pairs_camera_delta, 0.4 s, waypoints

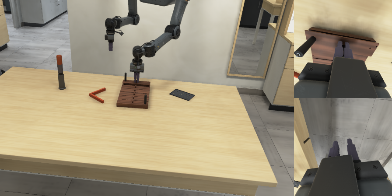R -294 -397 2275, -6 88 48, -18 -48 86, 25. L -73 -124 1964, -6 87 49, 100 8 -2, 7. Base. Camera 893, 6 -88 -48

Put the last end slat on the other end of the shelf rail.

R: position x=+0 y=+0 z=+0 | L: position x=-1 y=+11 z=+4 rotation rx=-0.1 ry=-0.1 rz=+0.1 grip=-7 | base forward=+0 left=+0 turn_left=+0.0
